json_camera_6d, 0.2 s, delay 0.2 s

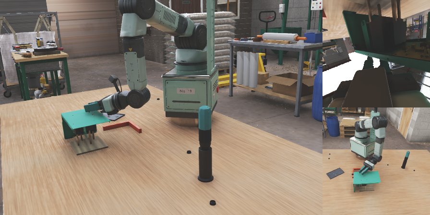R -287 -2 1225, -91 17 38, -33 29 -90, 22. Camera 479, -5 -96 -29
{"arm": {"position": [-0.287, -0.002, 1.225], "rotation": [0.263, 0.941, 0.210, -0.326, 0.292, -0.899], "gripper": 0.022}}

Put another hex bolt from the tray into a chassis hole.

{"arm": {"position": [-0.288, -0.020, 1.220], "rotation": [0.263, 0.941, 0.210, -0.326, 0.292, -0.899], "gripper": 0.022}}
